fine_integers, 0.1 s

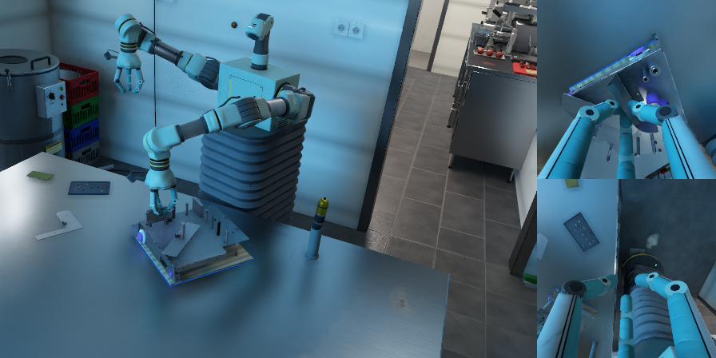R 355 -371 355, -1 0 -100, -98 17 1, 30, tips 0 -23 147, 20 11 146, -20 11 146. L 647 116 140, 3 12 -99, -31 -94 -12, 0, tips 0 8 144, 5 -4 143, -6 -4 143. Base. Camera 1665 1145 1025, -75 -48 -46, -58 81 11
35543,-37068,35481,20160,-24022,-79,2957,0,-2286,14652,1996,1141,14646,-1954,1118,14630,64742,11571,13969,-29844,4743,-236,0,0,778,14449,487,-391,14325,-601,-435,14319,0,0,0

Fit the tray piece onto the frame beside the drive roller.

35535,-37069,35484,20159,-24021,-80,2986,0,-2250,14628,1961,1118,14643,-1982,1127,14640,64715,11526,13230,-29841,4749,-238,0,0,-438,13715,-890,543,13366,784,386,13372,0,-10,-3
